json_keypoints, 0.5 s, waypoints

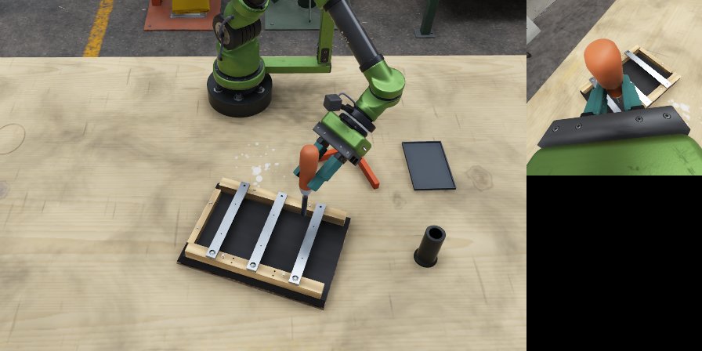R 441 142 189, 50 -65 -58, -79 -61 0, 29. Camera 1101 52 983, -64 1 -77, 1 100 0
{"arm": {"points": [381.1, 219.6, 258.1, 460.0, 156.9, 188.5, 421.1, 127.0, 188.6]}}

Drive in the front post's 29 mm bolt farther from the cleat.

{"arm": {"points": [483.7, 171.8, 254.7, 551.5, 100.4, 185.5, 535.7, 88.1, 185.5]}}
